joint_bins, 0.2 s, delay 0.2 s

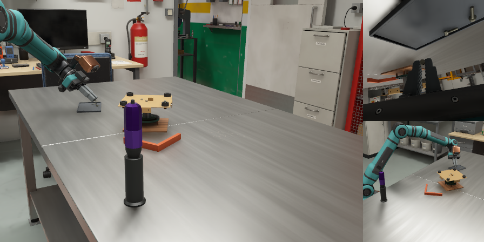R joints -60 30 83 -47 86 117, 614 623 54, 53 -54 -65, 71 70 0, 8. Base. Camera 198 -794 398, 49 82 -29, 86 -51 2

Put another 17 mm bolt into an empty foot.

137 119 133 147 110 98 1 128 128 128
